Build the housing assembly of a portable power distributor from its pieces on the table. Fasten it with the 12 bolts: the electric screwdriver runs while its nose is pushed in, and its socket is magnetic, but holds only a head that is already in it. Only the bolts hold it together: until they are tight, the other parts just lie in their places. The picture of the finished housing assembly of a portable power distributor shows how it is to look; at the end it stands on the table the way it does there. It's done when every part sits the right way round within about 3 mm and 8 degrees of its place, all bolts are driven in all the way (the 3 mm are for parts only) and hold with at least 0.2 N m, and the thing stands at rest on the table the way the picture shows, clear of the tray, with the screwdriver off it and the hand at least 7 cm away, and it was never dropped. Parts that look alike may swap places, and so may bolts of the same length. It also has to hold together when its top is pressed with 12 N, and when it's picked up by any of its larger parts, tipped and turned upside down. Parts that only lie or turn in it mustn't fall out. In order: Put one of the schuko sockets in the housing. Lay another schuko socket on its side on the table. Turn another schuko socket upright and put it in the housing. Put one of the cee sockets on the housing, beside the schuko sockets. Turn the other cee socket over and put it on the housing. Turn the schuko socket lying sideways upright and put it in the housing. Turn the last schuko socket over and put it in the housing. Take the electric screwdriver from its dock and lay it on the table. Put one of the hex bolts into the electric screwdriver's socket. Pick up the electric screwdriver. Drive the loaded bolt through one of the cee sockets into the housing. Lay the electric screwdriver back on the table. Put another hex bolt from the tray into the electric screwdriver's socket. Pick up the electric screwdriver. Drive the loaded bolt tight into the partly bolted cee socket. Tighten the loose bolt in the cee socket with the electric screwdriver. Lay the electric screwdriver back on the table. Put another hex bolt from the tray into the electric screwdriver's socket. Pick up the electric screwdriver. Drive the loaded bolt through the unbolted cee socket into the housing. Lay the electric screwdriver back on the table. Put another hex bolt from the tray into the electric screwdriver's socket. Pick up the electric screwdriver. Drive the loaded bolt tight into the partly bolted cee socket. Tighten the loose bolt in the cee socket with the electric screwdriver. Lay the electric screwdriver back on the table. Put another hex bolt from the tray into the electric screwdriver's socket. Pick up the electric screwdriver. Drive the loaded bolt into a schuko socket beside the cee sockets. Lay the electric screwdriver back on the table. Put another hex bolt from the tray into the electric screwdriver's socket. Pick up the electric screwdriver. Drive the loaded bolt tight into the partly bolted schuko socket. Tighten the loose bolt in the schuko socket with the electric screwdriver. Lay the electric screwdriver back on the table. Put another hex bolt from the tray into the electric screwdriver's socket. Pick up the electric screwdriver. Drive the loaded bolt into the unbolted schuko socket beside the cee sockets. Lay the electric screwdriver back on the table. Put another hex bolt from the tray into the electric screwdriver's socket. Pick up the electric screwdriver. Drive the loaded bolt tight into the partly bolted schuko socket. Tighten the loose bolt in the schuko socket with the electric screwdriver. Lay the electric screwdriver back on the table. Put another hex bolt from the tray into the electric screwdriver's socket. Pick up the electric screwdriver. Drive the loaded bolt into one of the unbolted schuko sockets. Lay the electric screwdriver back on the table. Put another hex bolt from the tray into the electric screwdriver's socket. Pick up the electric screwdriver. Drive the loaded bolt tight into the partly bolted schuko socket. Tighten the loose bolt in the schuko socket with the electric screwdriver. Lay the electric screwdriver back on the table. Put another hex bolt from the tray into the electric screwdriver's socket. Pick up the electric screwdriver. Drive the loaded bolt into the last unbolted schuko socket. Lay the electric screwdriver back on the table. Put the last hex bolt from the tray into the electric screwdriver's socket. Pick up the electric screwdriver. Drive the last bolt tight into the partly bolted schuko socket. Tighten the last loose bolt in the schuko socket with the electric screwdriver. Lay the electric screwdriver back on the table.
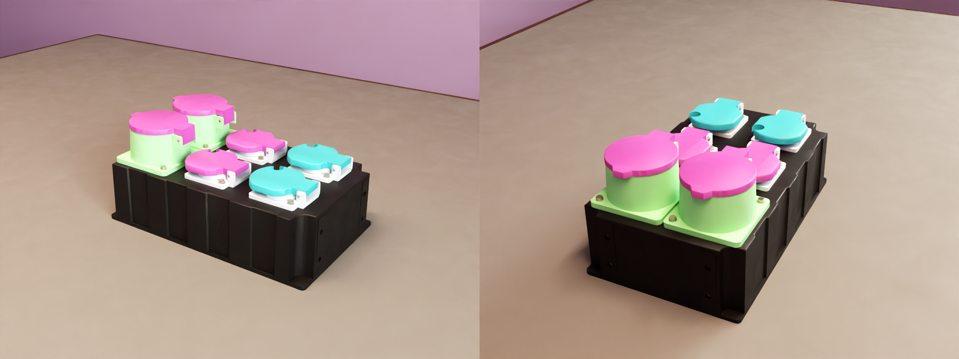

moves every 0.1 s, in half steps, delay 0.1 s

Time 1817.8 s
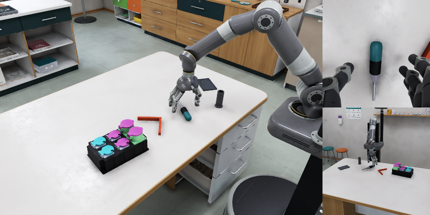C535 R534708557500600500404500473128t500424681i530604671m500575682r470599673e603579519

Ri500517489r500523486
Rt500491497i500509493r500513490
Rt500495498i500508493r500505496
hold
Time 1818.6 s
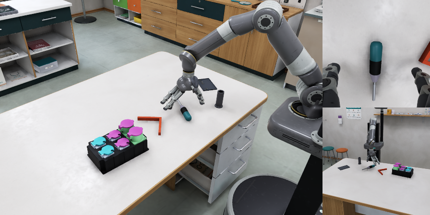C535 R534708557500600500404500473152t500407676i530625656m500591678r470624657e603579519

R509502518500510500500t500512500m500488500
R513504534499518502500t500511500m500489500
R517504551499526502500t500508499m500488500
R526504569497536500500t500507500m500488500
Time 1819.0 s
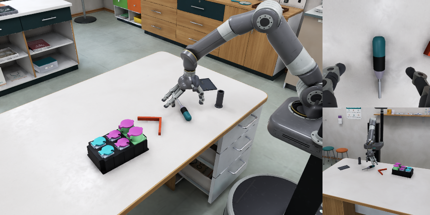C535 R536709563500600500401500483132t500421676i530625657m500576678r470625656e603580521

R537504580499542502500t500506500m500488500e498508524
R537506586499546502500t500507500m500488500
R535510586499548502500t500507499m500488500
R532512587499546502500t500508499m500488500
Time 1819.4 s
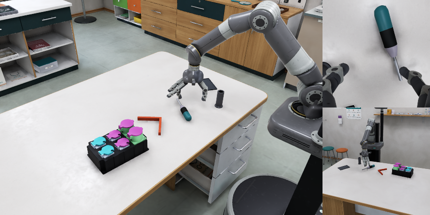C535 R544710581499600499401499516109t500428677i530625657m500560678r470625656e603582527

R532510584502546501500t500509500m500488500
R533512582502546501500t500509500m500488495
R533514582500546503500t500510500m500488489
R534512584500546503500t500510500m500487483
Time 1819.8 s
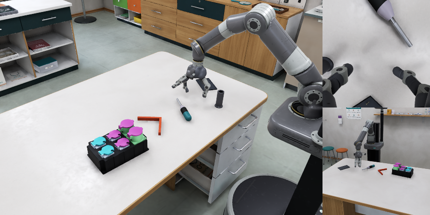C535 R551713599498600499413498550084t500438676i530625657m500545675r470625656e601586535

R535506586500548503500t500510500m500489487
R534504584500548503500t500510500m500490493
R538504582502546501500t500511493m500490498
R536504582502546501500t500512488m500487499e493530533
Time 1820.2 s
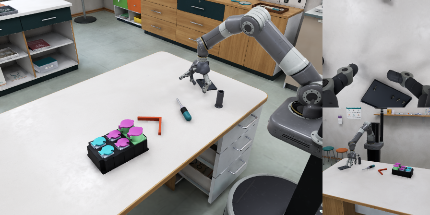C535 R558715618496600500437498578058t500449676i530625657m500530660r470625656e600592543

R534504584502546501500t500512484m500488500
R532506587502544501500t500512487m500489500
R530508585503544503500t500509492m500495500
R526514572503538503500t500507497m500496500
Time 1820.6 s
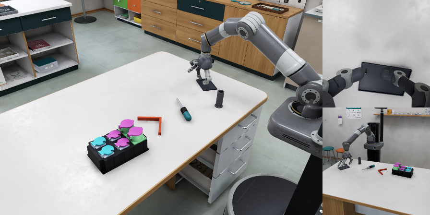C535 R565716637496600502468497595028t500465659i530625657m500516660r470625656e599600552

R522520558502530501500t500505500
R515522538502520501500t500505501
R510520522502512501500t500510501
R504516508t500504500m500498499
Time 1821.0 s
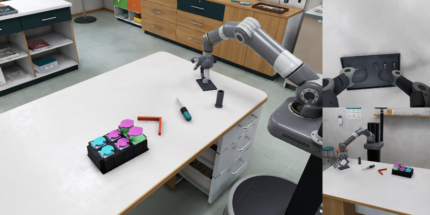C535 R570720648495600503488497599019t500472658i530625657m500514660r470625656e599608560

R502512501t500506498i500498502m500491496r500496504
Rt500510494i500495505m500483490r500493506
Rt500515492i500491507m500479486r500493506
R500500500t500512494i500491507m500487491r500492506
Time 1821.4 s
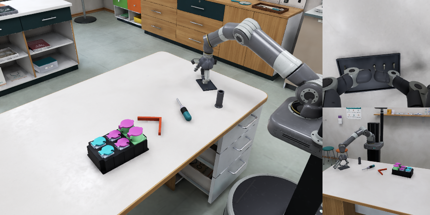C535 R570722648495600503489496599000t500481655i530621660m500502654r470620661e599609561

Rt500502503i500505495m500512507r500505495
Rr500507494
Rt500500503
hold
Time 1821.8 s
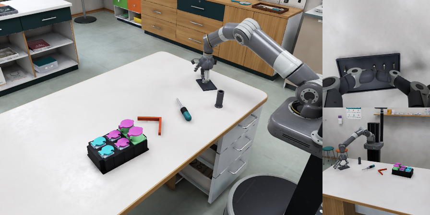C535 R570722648495600504489496599003t500484657i530622658m500511659r470623658e599610561

Rt500500501
Ri500501500
hold
hold
hold
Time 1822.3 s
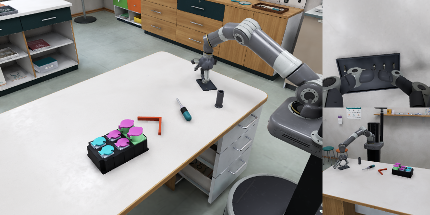C535 R570722648495600504489496599006t500484658i530626656m500513660r470625657e599609561

hold
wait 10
R501504498502498501500
R503512497504496501500
R501518498506494500500
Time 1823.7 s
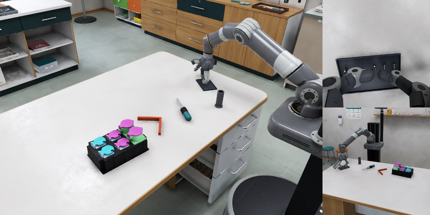C535 R570723648495600504488495599006t500484658i530625657m500513660r470625657e599609561

R498520499504494501500
R500520497
R503516500
R502510501
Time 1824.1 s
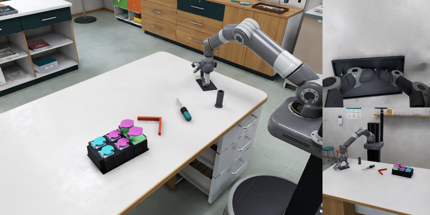C535 R570727648494600507485493599006t500484658i530625657m500513660r470625657e599609561

R499506502
R500506500
R500506500
hold
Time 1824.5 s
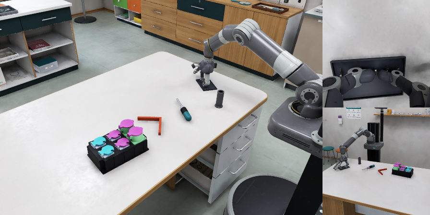C535 R570728648494600507485493599005t500485657i530625657m500513660r470625657e599610561

hold
Rt500499502
hold
hold
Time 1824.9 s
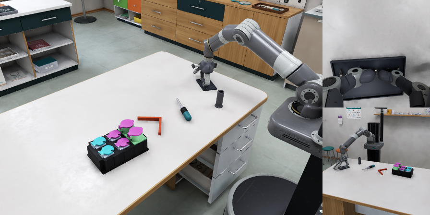C535 R570728648494600507485493599005t500485657i530625657m500513660r470625657e599610561

Rt500499503
Rt500503502m500495500
Rt500504501
Rm500495500
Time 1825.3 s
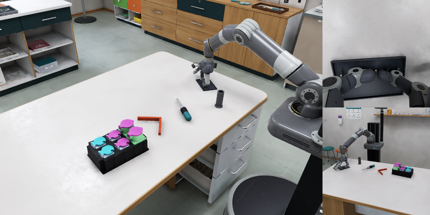C535 R570728648494600506485493599000t500487657i530625657m500510660r470625657e599610561

Rt500503501m500497500
Rt500501499i500499501m500495497r500499501
Rt500505497i500496504m500488493r500493506
Rt500509494i500492507m500482488
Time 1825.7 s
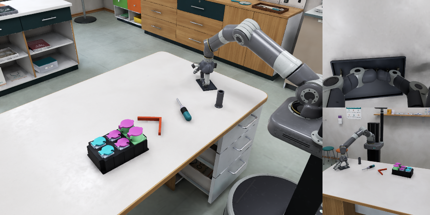C535 R570728648494600507485493599000t500489657i530624658m500508660r470623658e599610561

Rt500510494i500491507m500482488r500492506
Rt500509495i500492507m500484491r500492506
R502500501t500507496i500492506m500488493r500492506
R502494501t500505498i500493505m500492496r500492505
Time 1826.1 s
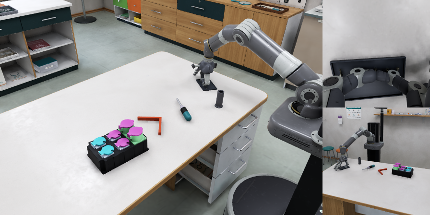C535 R570728648494600507485492599000t500489656i530614666m500506659r470614665e599610561

R500486500t500503499i500497502m500496498r500493504
R501482498t500501499i500502498m500498499r500498501e496494489
Rr500503498
Rr500506496
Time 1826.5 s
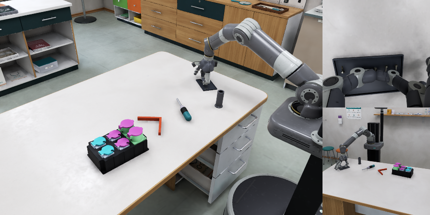C535 R571725648494600507485492599000t500489657i530611668m500506659r470607670e599609560

Rt500502499i500502498r500506496
Rt500503499i500502498
Rr500503498
Ri500502499
Rm500497499
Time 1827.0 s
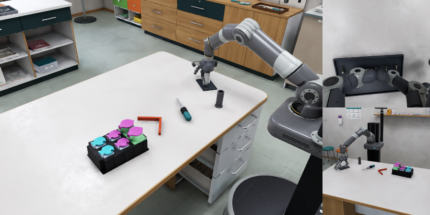C535 R571726648494600507485492599000t500489657i530614665m500506659r470614665e599609560

hold
hold
hold
hold
hold
hold
hold
hold
hold
Rt500503498
hold
hold
hold
hold
hold
Rm500497499
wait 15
Rm500498500
hold
hold
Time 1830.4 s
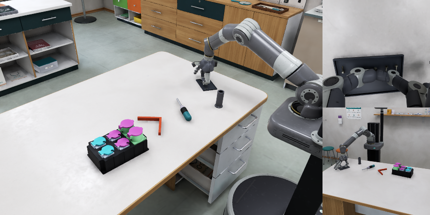C535 R571726648494600507485492599000t500489657i530615665m500506660r470615665e599609560

hold
Rt500504497
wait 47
R500498500500498500500
R497494497500496500500
R492492491500492500500i500498501r500499501
R481488479501480498500i500496502r500497502
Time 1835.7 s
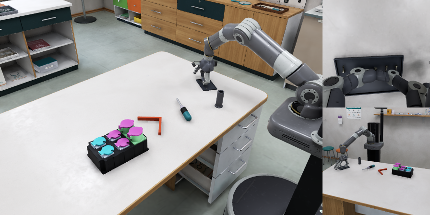C535 R570725647494600506482492598000t500489657i530615665m500506660r470615665e599608559

R467486467501466498500i500495503r500495504
R453484453501452498500i500494504r500493505
R444488443501442498500t500503498i500495504r500493505
R435492435501436498500i500494504r500496502
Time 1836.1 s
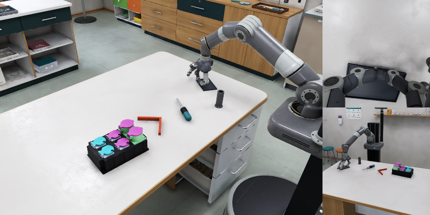C535 R560722637493600506450491586000t500489657i530608669m500506660r470608670e599603555

R430494434501434498500i500497502m500499500
R430494437501434498500t500502499i500499500
R430492437500434500500i500502499r500502499
R429492438500434500500i500503498r500503499
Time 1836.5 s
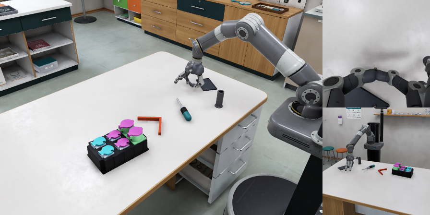C535 R545720623491600502414491550000t500489658i530606671m500506660r470606670e598600550

R430496437500434500500i500504498r500503498
R433500434500434500500i500503498
R437502435502436501500i500503498r500502498e484504482
R445506441502442501500
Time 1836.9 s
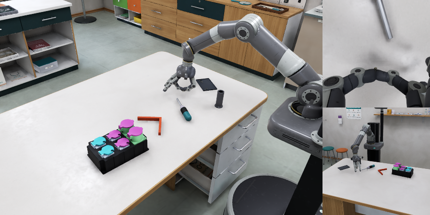C535 R530720608491600499400491501000t500489658i530610668m500506660r470609668e595601547

R456512450500454500500r500502499
R470516467500468500500i500501499
R483516480502480501500
R491516489502490501500i500501499
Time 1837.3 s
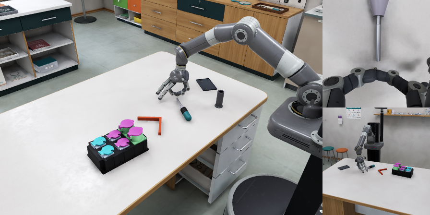C535 R523723600491600497404491474000t500489658i530611667m500506660r470612667e593603546

R497512497r500501500
hold
Rr500500499
Rr500504496
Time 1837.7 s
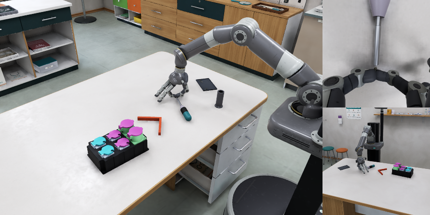C535 R523725600491600497404491473000t500489658i530612667m500506660r470612667e592604546

Rr500504497
R500500500500498500500r500500499
Rr500497502
hold
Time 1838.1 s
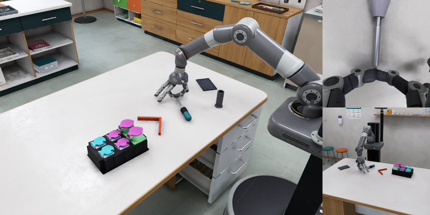C535 R523725600491600497404491472000t500489658i530612667m500506660r470614665e592604547

hold
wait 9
R503498497499502504500
R504498493498504509500
R505498491496502507500
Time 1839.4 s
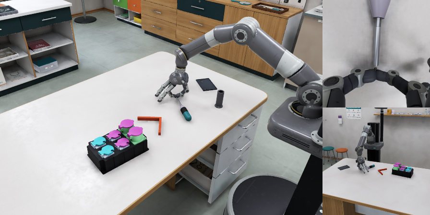C535 R523724599488599497404488474000t500489658i530612667m500506660r470613666e594602547

R504500493
R500502494
R500500494499500502500
R501500496498500509500
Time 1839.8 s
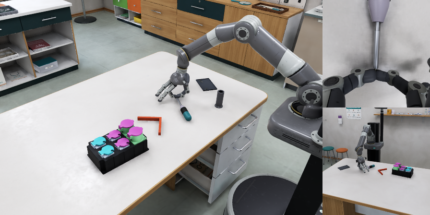C535 R523725598487599496405486474000t500489658i530612667m500506660r470613666e595601547

R503500500497500513500
R506500500494500516500
R504500498496500517500
R501498498498500512500
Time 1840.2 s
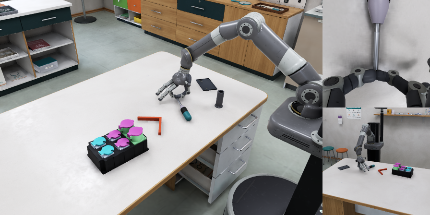C535 R523725597475597493407474475000t500489658i530612667m500506660r470613666e600598552

hold
R499500502
R500500506
R501500508
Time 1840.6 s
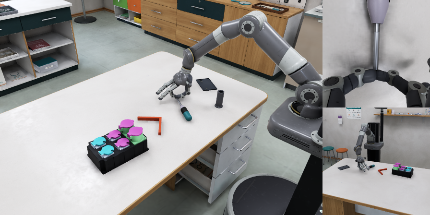C535 R523725597473596492407472475000t500489658i530612667m500506660r470613666e601597552

R498500512
R498500512
R501500508
Ri500501500m500498499
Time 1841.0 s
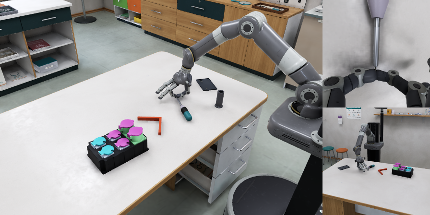C535 R523725600474596493407473475000t500490658i530612667m500506660r470613666e601599553

hold
Rm500497498
hold
hold
hold
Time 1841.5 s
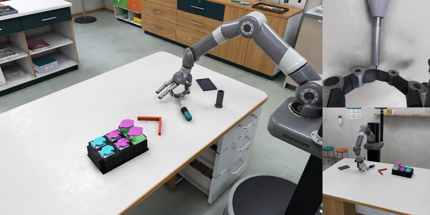C535 R523725600473596493407472475000t500490658i530613666m500506660r470613666e601599553

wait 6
Rt500501500
Rt500499500i500504497m500501499r500504497
Rt500495500i500509493m500506500r500509493
Rt500493500i500511491m500508500r500511492
Rm500507500r500508493
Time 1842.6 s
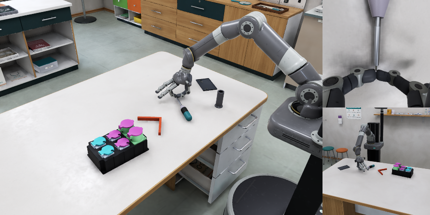C535 R523725600473596493407472475000t500487658i530619662m500509660r470618662e601599553

Rr500504496
hold
hold
R499500502r500501500
R496500505
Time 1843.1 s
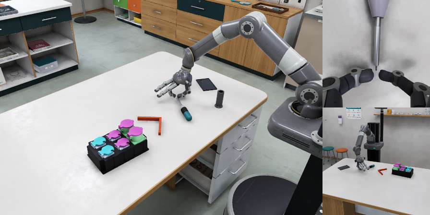C535 R523725600473596493407472475009t500483658i530624657m500515660r470624657e601598553

R496496507
R497488510
R497478510
R498464506
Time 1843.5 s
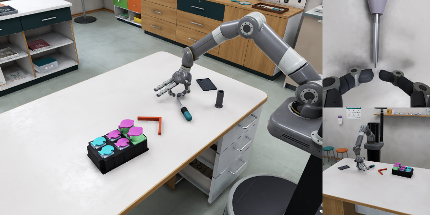C535 R522723601473596493407472475009t500483658i530624657m500515660r470625657e601599554

R500454503
R502458501
R502472501
R500486500
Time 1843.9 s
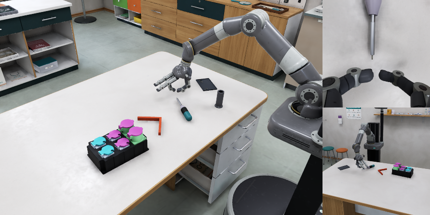C535 R522715602473596493407472475009t500483658i530624657m500515660r470625657e603595552

R500496500
hold
hold
hold
hold
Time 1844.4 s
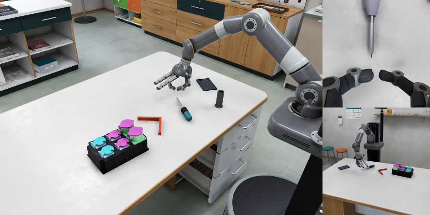C535 R522713602473596493407472475009t500483658i530624657m500515660r470625657e603595552

hold
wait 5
Rt500498503i500499501m500502502r500499501
Rt500484514i500492507m500516513r500491507
Rt500461521i500480514m500543521r500480514
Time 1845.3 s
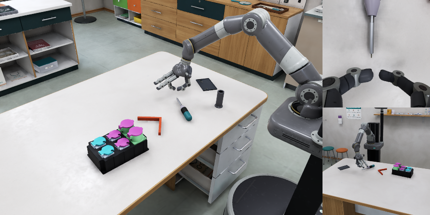C535 R522713602473596493407472475012t500481659i530624658m500516662r470624657e603595552

Rt500441517i500472517m500558516r500472517
Rt500440506i500474514m500552505r500475514
Rt500461499
Rt500480495m500516497
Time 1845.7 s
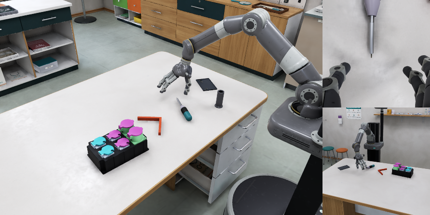C535 R522713602473596493407472475143t500415679i530593677m500581680r470593677e603595552

Rt500492497m500510498
hold
Rt500497499
hold
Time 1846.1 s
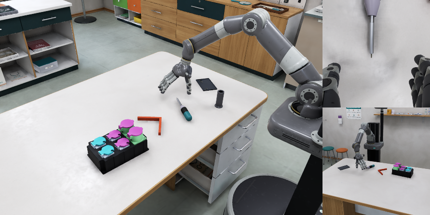C535 R522713602473596493407472475152t500408676i530591678m500591678r470591678e603595552

hold
R501498498t500506500i500494500m500494500r500494500
R503496490t500512500i500488500m500487500r500488500
R506492477500500497500i500488500r500489500
R513490459501500493500t500509499i500489499m500490499r500490499
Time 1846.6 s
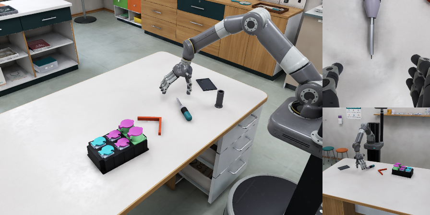C535 R523713601474596493407473475142t500416677i530581678m500581679r470581679e604594551

R518488444503500490500t500507499i500489499m500489499r500490499
R519490430503500487500t500507500i500488500m500489500r500489500
R521492421503500484500t500507500i500487500m500488500r500488500
R524498418504500483500t500508499i500487500m500487500r500488500
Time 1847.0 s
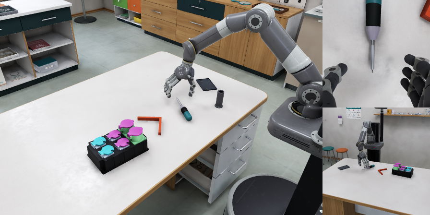C535 R527711588481598494405480474121t500424676i530567678m500568678r470569678e604588543

R526498420506500484500t500508499i500487500m500488500r500488500
R524500418504498485500t500509499i500487500m500488500r500488500
R520500423503498484500t500509500i500487500m500488500r500488500e493486442
R517500433502500486500t500510500i500488500m500488500r500488500
